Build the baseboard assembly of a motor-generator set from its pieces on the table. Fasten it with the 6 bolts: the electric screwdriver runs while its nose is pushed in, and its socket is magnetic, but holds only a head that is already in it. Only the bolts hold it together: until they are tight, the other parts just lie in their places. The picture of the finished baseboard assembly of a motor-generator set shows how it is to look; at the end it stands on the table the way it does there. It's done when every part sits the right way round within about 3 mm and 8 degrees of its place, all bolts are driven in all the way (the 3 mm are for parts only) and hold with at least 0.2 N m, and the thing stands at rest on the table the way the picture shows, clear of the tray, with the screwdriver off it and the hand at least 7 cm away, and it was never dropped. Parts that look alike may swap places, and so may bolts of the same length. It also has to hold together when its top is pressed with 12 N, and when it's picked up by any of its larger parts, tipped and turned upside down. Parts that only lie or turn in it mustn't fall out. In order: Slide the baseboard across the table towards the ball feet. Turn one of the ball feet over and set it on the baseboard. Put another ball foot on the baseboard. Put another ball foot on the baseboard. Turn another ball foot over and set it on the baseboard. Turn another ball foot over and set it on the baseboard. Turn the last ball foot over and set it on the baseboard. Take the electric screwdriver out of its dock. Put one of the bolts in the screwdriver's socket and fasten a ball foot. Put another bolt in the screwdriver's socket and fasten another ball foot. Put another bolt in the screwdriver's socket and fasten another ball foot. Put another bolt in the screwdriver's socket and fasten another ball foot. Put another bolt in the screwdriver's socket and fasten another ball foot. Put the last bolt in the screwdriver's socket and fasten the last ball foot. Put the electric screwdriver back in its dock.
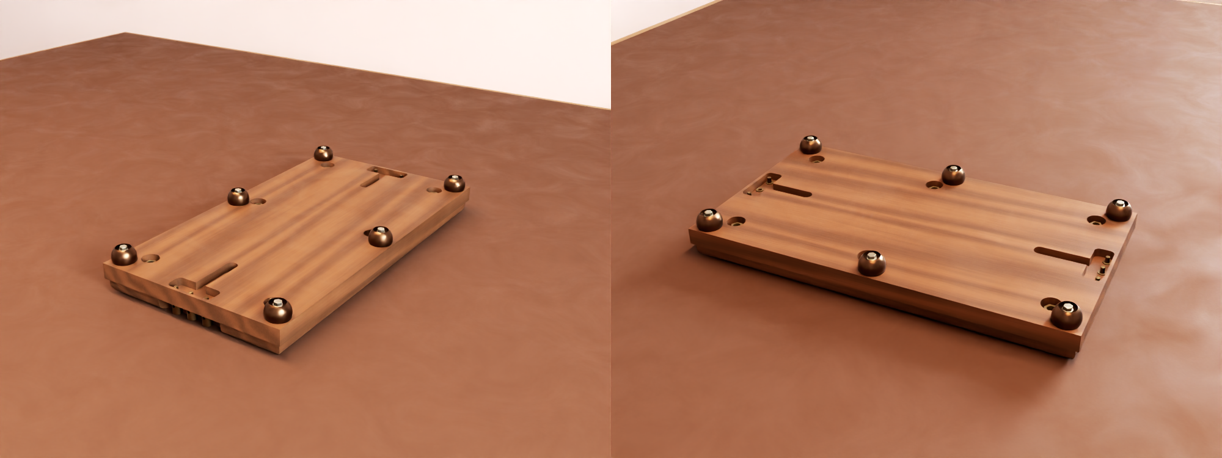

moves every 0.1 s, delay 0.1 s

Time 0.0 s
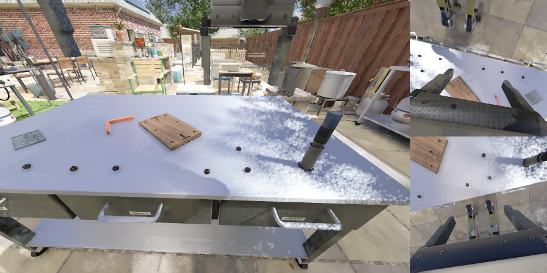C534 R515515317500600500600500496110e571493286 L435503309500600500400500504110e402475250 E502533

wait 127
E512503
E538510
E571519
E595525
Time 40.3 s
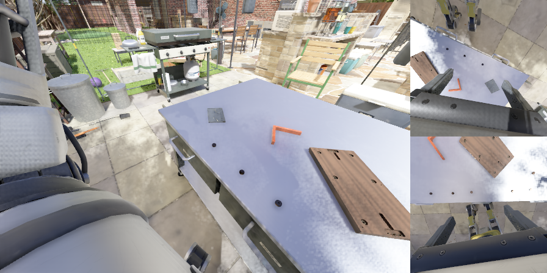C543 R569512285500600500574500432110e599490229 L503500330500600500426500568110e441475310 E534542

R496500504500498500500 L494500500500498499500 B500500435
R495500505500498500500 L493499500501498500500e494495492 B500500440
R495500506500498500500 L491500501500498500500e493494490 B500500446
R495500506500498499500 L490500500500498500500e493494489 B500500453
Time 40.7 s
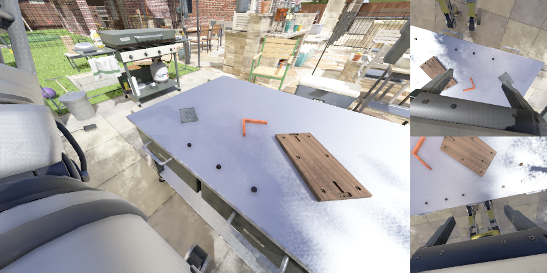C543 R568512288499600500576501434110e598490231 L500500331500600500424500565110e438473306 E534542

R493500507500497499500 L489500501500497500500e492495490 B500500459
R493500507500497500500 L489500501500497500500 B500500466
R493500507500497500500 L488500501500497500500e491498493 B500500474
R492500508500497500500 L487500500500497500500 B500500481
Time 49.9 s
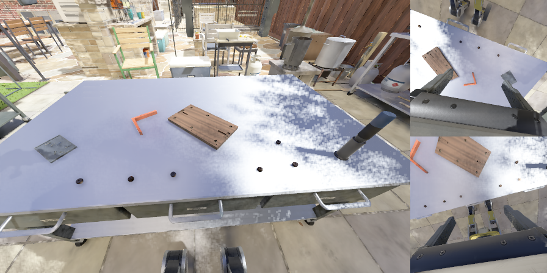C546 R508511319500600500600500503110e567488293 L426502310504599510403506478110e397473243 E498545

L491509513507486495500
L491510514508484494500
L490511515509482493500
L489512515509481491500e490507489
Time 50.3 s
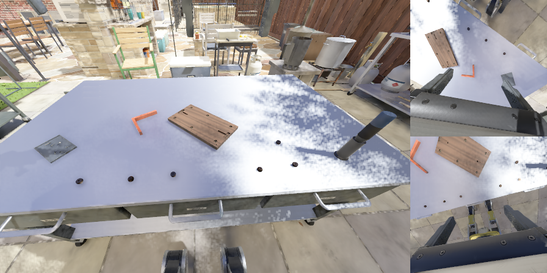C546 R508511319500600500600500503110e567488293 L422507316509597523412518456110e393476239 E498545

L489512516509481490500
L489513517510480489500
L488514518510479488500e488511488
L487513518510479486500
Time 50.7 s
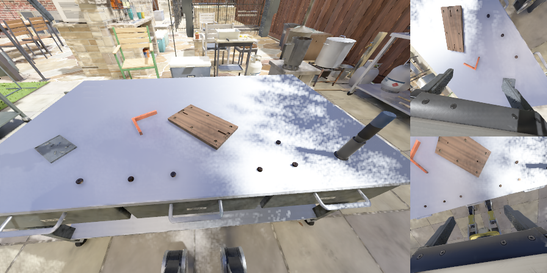C546 R508511319500600500600500503110e567488293 L417513324515590541434540436110e388480234 E498545

L487513518511479484500e487514488
L486514519511479482500
L486515519511480481500
L487515519512481480500
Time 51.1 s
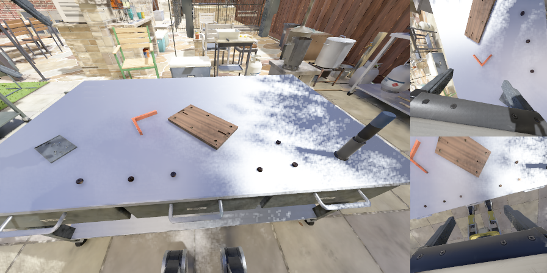C545 R508511319500600500600500503110e567488293 L411519332522577560470564429110e381488230 E498545

L489514518513482478500
L493514517512484476500
L497513516512486474500
L503512515512487472500
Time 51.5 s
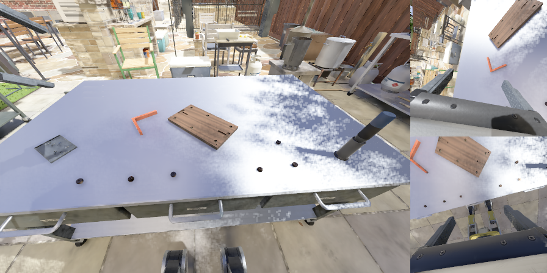C545 R508511319500600500600500503110e567488293 L408525339528558577508578438110e376496227 E498545

L509510512513490470500e488530497
L513508510513494469500
L516508510515498471500e488543505
L515510511518501481500
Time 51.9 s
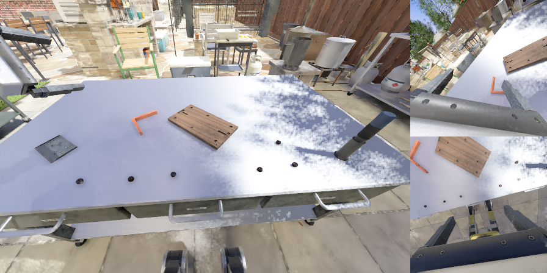C545 R508511319500600500600500503110e567488293 L412529344537526589551574457110e371509226 E498545

L515514512520503493500
L515518513521504503500e496553519
L519517513523504510500e501553521
L524509511526503516500
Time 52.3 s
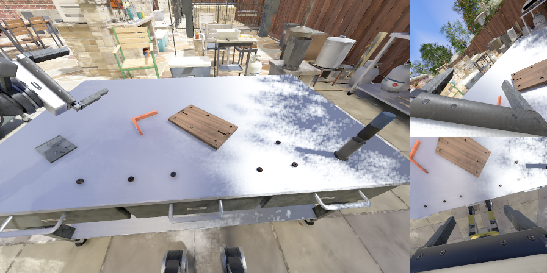C545 R508512319500600500600500503110e567488293 L421538350544492589553583481110e368538235 E498545

L527497507529502522500
L526490503531501526500e506523520
L528486500533501528500
L531486497534501528500
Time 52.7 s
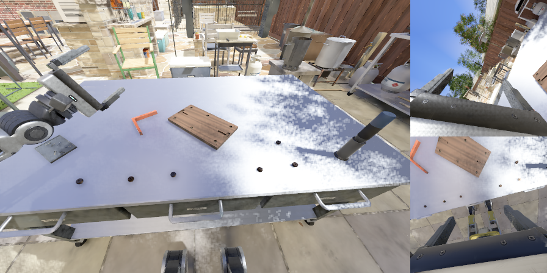C546 R508510320500600500600500503110e567487293 L433532352554469579519595524110e372549244 E498545

L535488494534501528500
L539492491534501528500
L542496489535502527500
L545501486535504527500
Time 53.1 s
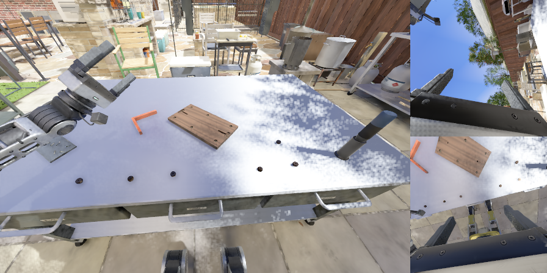C545 R508510319500600500600500503110e567487293 L450529348571459557483569571110e376554254 E498545

L546505484535505527500
L546510483536505526500
L546515482536506525500
L544520482536507525500
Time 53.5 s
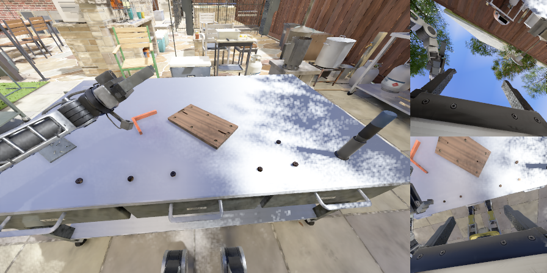C546 R508510319500600500600500503110e567487293 L470533340590467529474512596110e382556264 E498545

L542524482535508525500e515500523
L538528483534510524500
L534532486534511524500
L529535489534511524500
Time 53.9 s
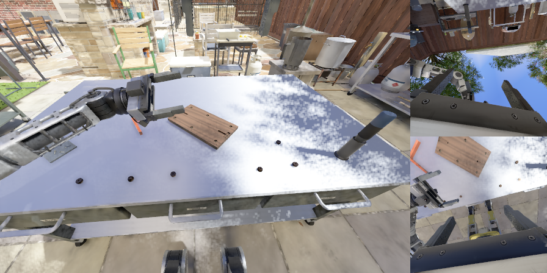C545 R508510319500600500600500503110e567488293 L487546333600493503494453588110e388555275 E498545

L524535491533511523500e516494520
L520536494531512522500
L515536498530513522500
L510535502529513522500
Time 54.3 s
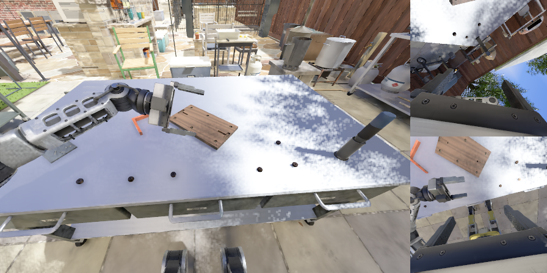C545 R508511319500600500600500503110e567488293 L496560330596524490525423559110e394554281 E498545

L505532505527513522500e515490516
L502530507526513522500
L499527511525513521500
L496524514523512520500e514490512
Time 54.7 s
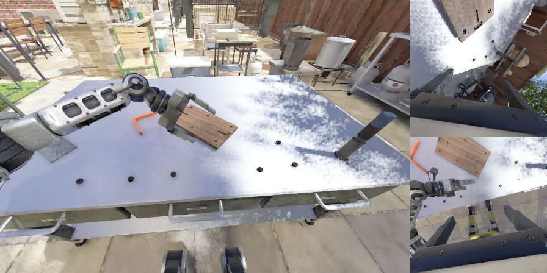C545 R508511319500600500600500503110e567488293 L498576334578562490563423511110e402547290 E498545

L493520515521511519500
L491517516520511519500
L491513518518511519500e513490510
L490509519517509517500
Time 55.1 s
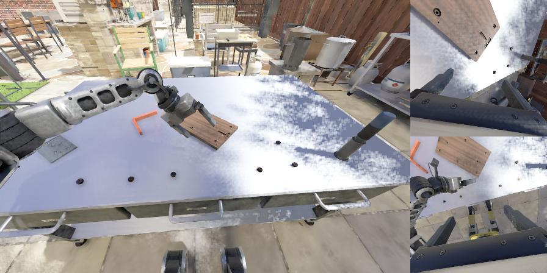C545 R508511320500600500600500503110e567488293 L495583340558581500580443480110e406544294 E498545

L490506518515508516500
L490503517514508515500e510491506
L490502517513507514500
L491500515511506513500
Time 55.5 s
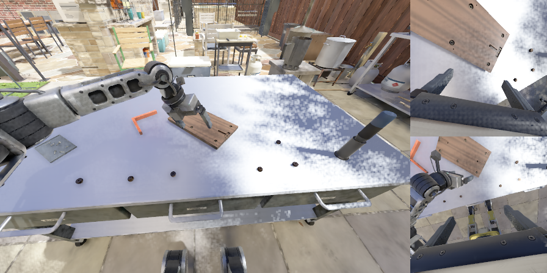C545 R508510319500600500600500503110e567488293 L490585349536592515586473458110e412539297 E498545

L492498514509505512500
L493498512508505510500e507496503
L494497511507504508500
L495498508506503507500
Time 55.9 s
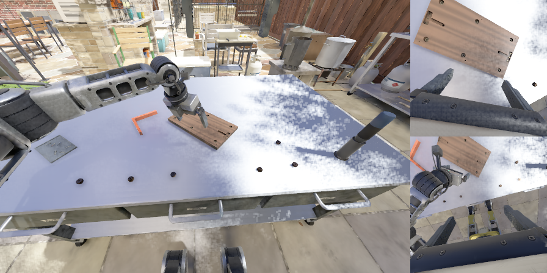C546 R508511319500600500600500503110e567488293 L487584354524594524586491449110e415537299 E498545

L496498507505502505500
L498498504503501503500
L499499502501500502500
hold
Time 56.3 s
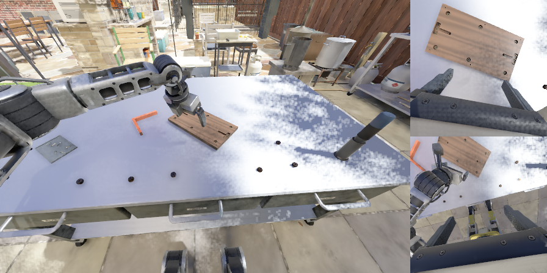C545 R508511319500600500600500503110e567488293 L485584357518594529585500447110e416535299 E498545

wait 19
R500501501
R499502504501500501500
R497503509503501502500
R496505513505501503500
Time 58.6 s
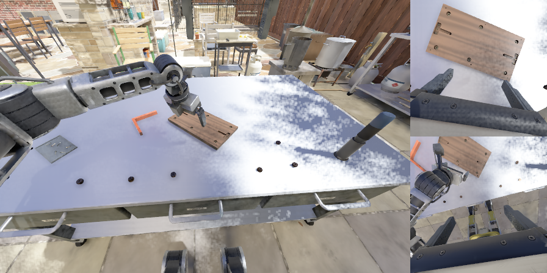C545 R508512321499600501600501503110e567488293 L485584357518594529585500447110e416535299 E498545

R495507518506501503500
R495508523508502504500
R494509527510502505500
R493509531512501506500e503512506
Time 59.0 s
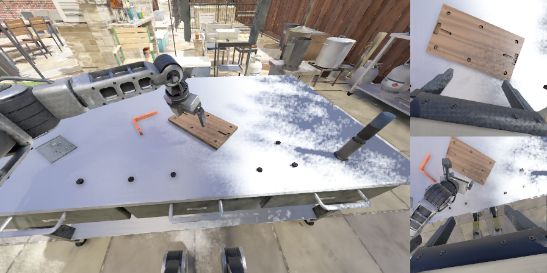C546 R506514328495599510600505501110e568490294 L485584357518594529585500447110e416535299 E498545

R493509536513501506500
R494509540515501506500
R495508543517501506500
R495507545519500506500e505516507
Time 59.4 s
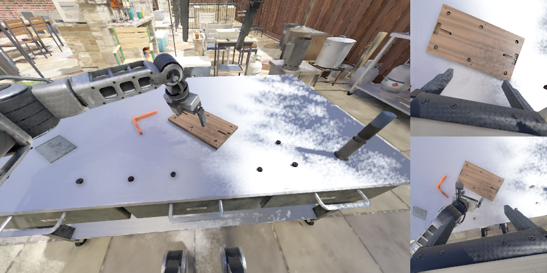C546 R503518344486595529599514501110e569495297 L485583357518594529585500447110e416535299 E498545

R495505547521498505500
R496502549523497504500
R497499548525496503500e506520507
R497497546526495503500
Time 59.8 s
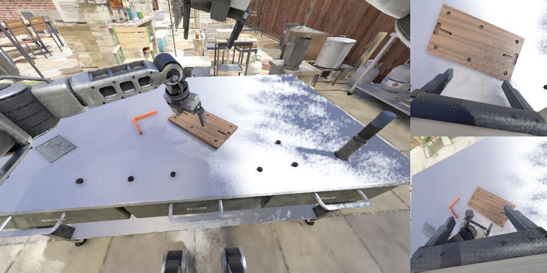C545 R501520367478577560598519510110e572504301 L485583357518594529585500447110e416535299 E498545

R496495544527493501500
R496493539528492499500e507523505
R494492533529490498500
R492492526530488496500
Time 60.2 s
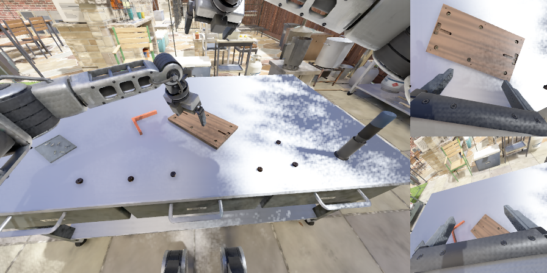C545 R499517385470548583595512528110e574513303 L485583357518594529585500447110e416535299 E498545

R489493518531486493500e508526503
R486495510531485491500
R484498502530484489500
R484501495530483487500
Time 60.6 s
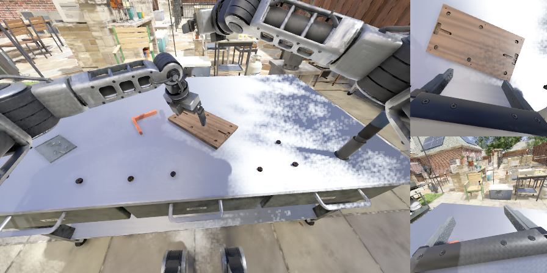C546 R494515392455512588587483547110e578524304 L485583357518594529585500447110e416535299 E498545

R489500493530486484500
R497497496531490480500
R504496500531494477500
R507499501530496475500
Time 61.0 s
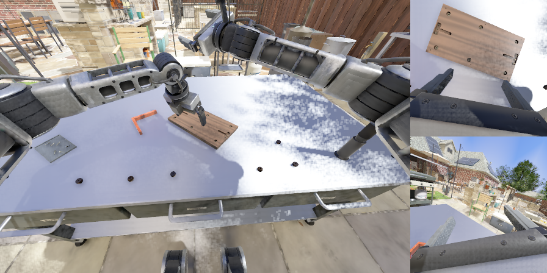C546 R490514390439491579569445547110e580530303 L485583357518594529585500447110e416535299 E498545

R507506500529496473500
R507514499527496471500
R507521500525496470500
R508528501522496469500e506505497
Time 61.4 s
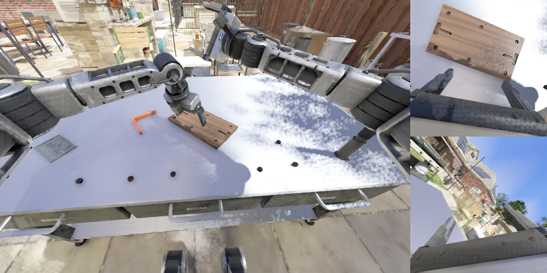C546 R493517390429486569535408517110e583534302 L485583357518594529585500447110e416535299 E498545

R511534503520497468500 Le500501500
R514538504518497468500e505506497
R517540504516497468500e505508496
R522546506514498467500
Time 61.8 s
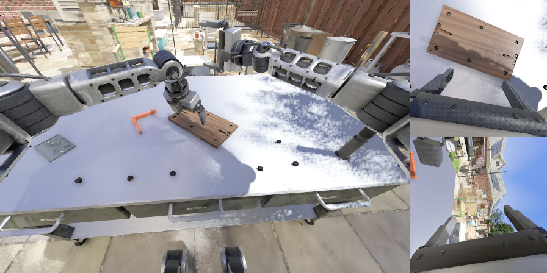C546 R498531391422502563486402486110e586536300 L485582357518594529585500447110e416534299 E498545

R525545507512498468500e505505497
R528543507510498469500e504508497
R532543508508498470500e504506497
R535540508506499471500e504504498
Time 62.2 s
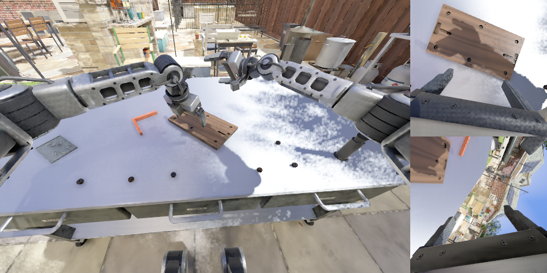C545 R509552394427528563443424468110e588540299 L485584357518594529585500447110e416535299 E498545

R535537506504499473500
R536534506503500474500e504503498
R536529505503500476500
R535526504502500479500e503504497
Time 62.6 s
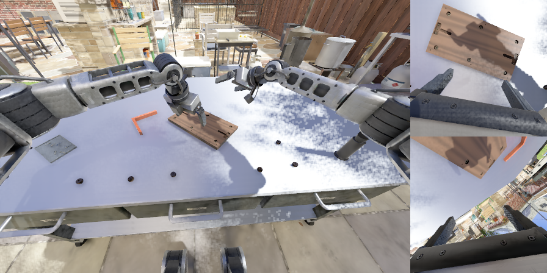C545 R526569397446554565416461463110e591540297 L485582357518594529585500447110e416534299 E498545

R533521504501500481500
R529521502500501483500e501503499
R526517502500501485500
R522512501500501488500 L500499501
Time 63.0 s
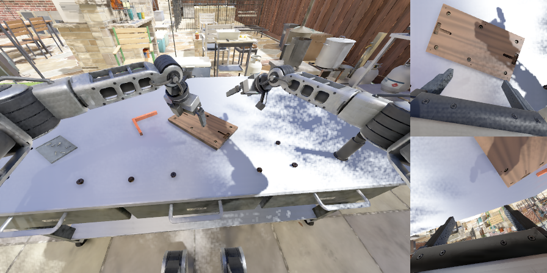C546 R541580398463566566408486462110e591543296 L485584357518594529585500447110e416535299 E498545

R519508501500501490500e501502499
R514506501500500493500 L500500500
R509505500499500495500
hold
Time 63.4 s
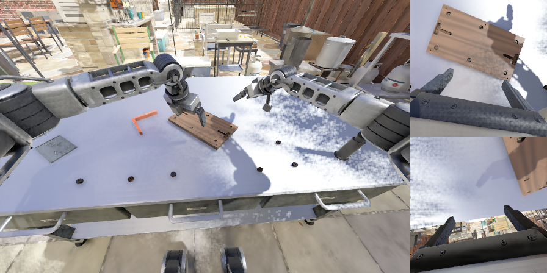C546 R548584398473570566407499463110e592543296 L485583357518594529585500447110e416535299 E498545

hold
hold
R500500500
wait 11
R500500500500500500491 L500500500500500500486
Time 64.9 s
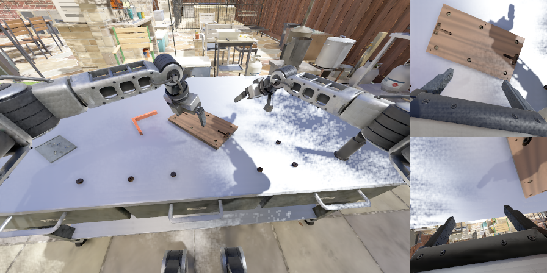C546 R549584398474571565407500463110e592543296 L485583357518594529585500447110e416535299 E498545

R496500501 L500502500
R491501501500500500476 L500504499500501500464
R483502501 L499507499
R474503501501500500471 L498509499500500500474
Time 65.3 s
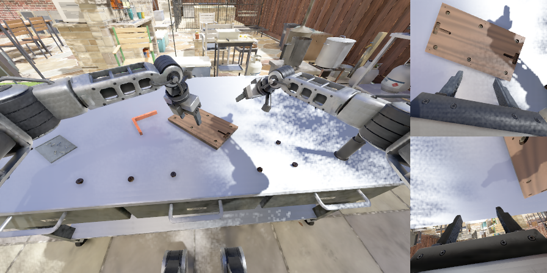C546 R546584399474571565407500463077e591543297 L485584357518594529584500446069e416535299 E498545

R468505502 L497510499
R464509501500500500470 L497509498500500500474
R462513500 L497510498
R461515499500500500482 L497511498500500500484
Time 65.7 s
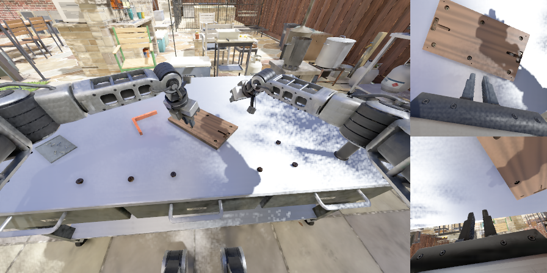C545 R529588399474571566407500463018e581545301 L484589356518594529584500446016e415538299 E498545

R466518499 L498514498
R473522499 L500518497
R483520500 L500516498
R493514500 L500511499
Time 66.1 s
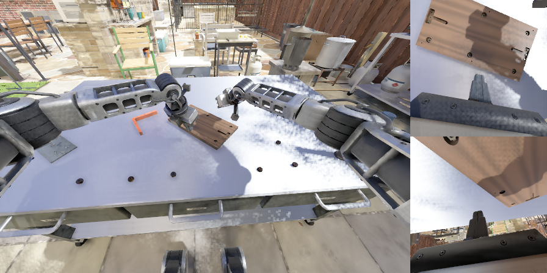C546 R517597399474571566407500463000e571549303 L483596355518594529584500446000e414541298 E498545

R499507500 L500507499
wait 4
R500500500
hold
hold
hold
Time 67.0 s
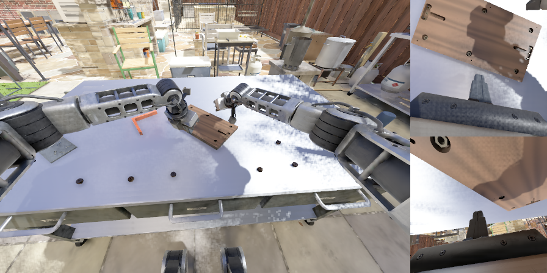C546 R517599399474571566407500463000e571550303 L483598355518594529584500446000e414542298 E498545

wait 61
R500502501 L501502500
R501505501 L502505501
R501509501 L504509501
R500512501 L505511500
R500512500 L504511500
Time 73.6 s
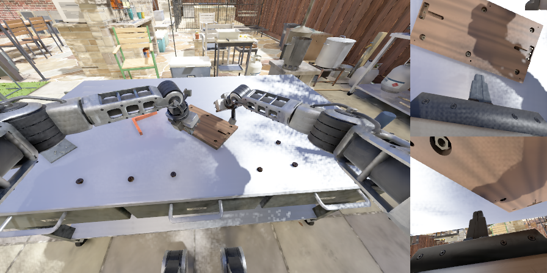C545 R517601400474571566407500463000e569551303 L485600355518594529584500446000e416544298 E498545

R500512499 L503511501
R500511500 L502511501
R500510500 L501511500
R498507498 L501508501
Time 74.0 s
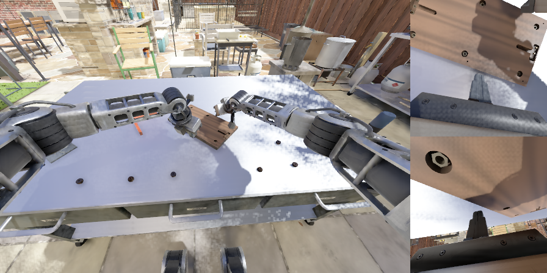C545 R517606399474571566407500463000e568553303 L486605355518594529584500446000e417545298 E498545

R497505497 L502505503
R497503496 L503503504
R496501495 L503501505
R497500496 L503500504
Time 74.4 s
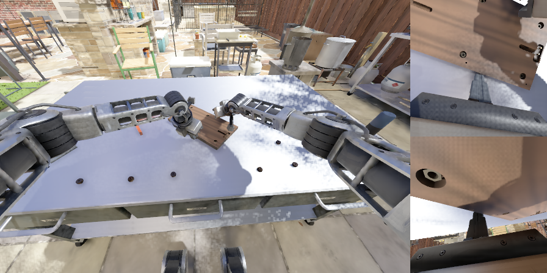C546 R516608398474571566407500463000e568555302 L487608356518594528584500446000e419547299 E498545

R497500496 L504500504
R496500494 L506500506
R494500493 L508498507
R492500492 L508497508
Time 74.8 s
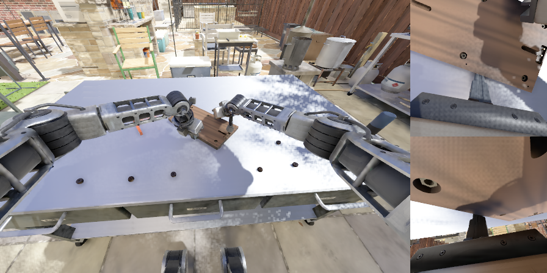C546 R516608397475570566407501464000e569555302 L487609357517595527585500447000e421547299 E498545

R490500491 L508496509
R488500491 L508496509
R487501490 L509496510
R486501488499497502500 L510496506504499497500
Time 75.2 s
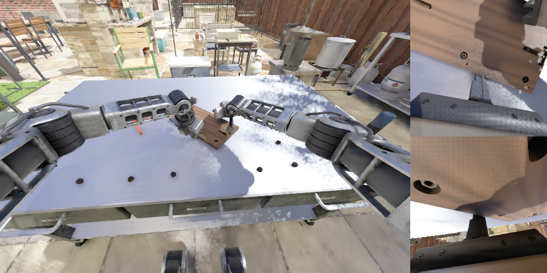C545 R517608397477570567406502465000e570555302 L487609358515595525585501447000e422547300 E498545

R485501484498495502500 L511496501504498497500
R484501480498494502500 L512496496504498497500
R483501478498494502500 L513497492504498497500
R481501475498493502500 L514496488503497496500
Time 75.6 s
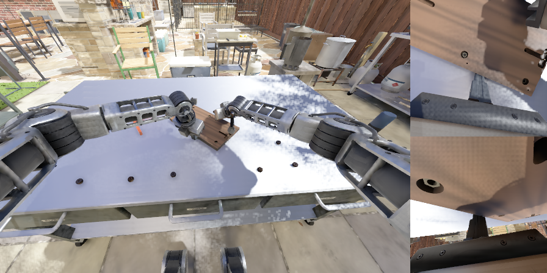C546 R517608395476570567407503463000e573555301 L488609356514595527586502450000e422547299 E498545

R480501473497492503500 L514496486502497496500
R480501471497492503500 L514496485503497496500
R481501470498492502500 L515496484503496497500
R482502468498491503500 L516495483503496497500
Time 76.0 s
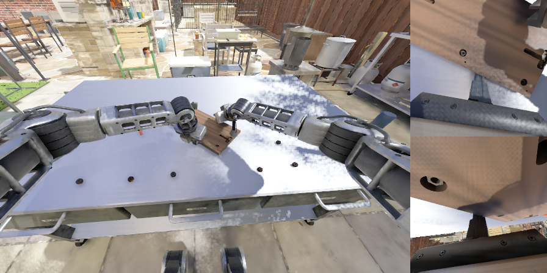C546 R516608388471570565410503457000e580555299 L489609347512595529590502456000e419547298 E498545

R482502467497491503500 L517496484503496496500
R482502467497491502500 L516495484503495496500
R482502466497491502500 L515495483504495496500
R482503465497491503500 L515494483504496497500
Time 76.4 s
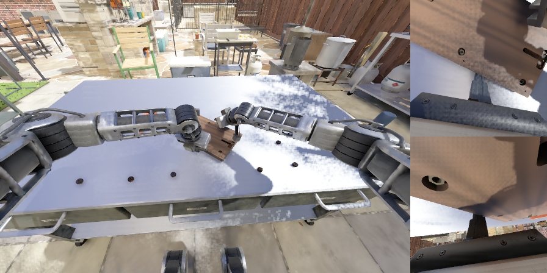C546 R515608381467570563413504451000e584556296 L492609338510595529593502462000e419548298 E498545

R482503465497491503500e511499495 L513494484503495497500
R482504465496491502500 L513494486504495496500
R483504466496491502500 L512495488504495496500
R484504467497492502500 L511494489504496497500
